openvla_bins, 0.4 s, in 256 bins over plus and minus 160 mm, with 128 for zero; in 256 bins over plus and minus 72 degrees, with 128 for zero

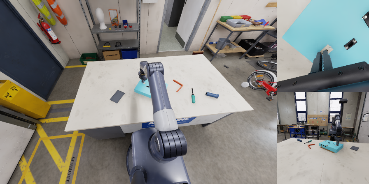R 50 -114 1023, -1 59 81, 61 64 -47, 7. Base. Head -6 54. Camera 842, 0 -59 -81

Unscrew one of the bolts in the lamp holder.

128 128 128 128 141 146 49 128 128 128 128 128
